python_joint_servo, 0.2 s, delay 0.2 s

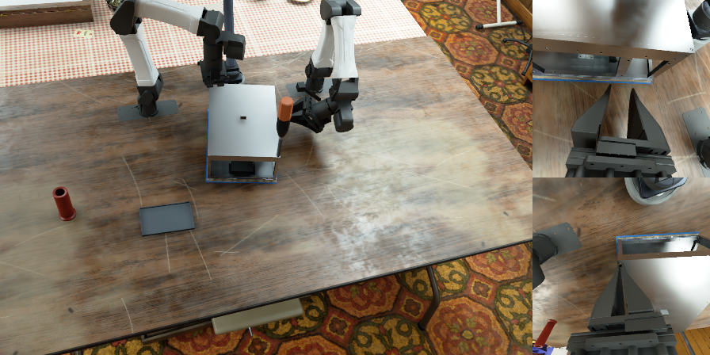R joints 66 -12 112 79 90 71, 108 -95 897, 1 2 -100, 9 100 2, 4. L joints 7 7 130 59 45 67, 241 128 833, -28 -68 -68, -92 38 0, 32. Camera 1401 -410 2071, -58 25 -78, 29 95 9
right.servo_j([1.146, -0.215, 1.949, 1.382, 1.576, 1.236])
right.gripper.move(0.004)
left.servo_j([0.118, 0.125, 2.276, 1.025, 0.784, 1.177])
left.gripper.move(0.032)

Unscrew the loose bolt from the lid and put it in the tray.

right.servo_j([1.159, -0.192, 1.930, 1.378, 1.577, 1.108])
right.gripper.move(0.003)
